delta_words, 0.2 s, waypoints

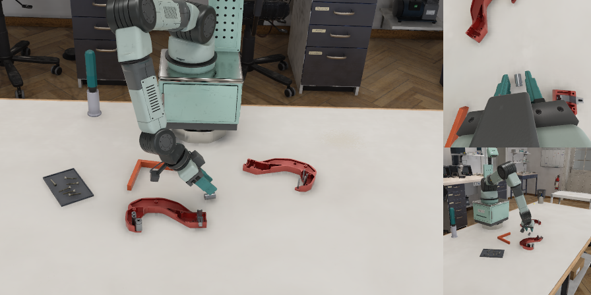R 16 1039 1351, 62 76 20, 30 0 -95, 34. Camera 1091, 3 56 83, 100 -5 0

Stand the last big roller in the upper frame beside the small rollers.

R left 1 down 4 away 1
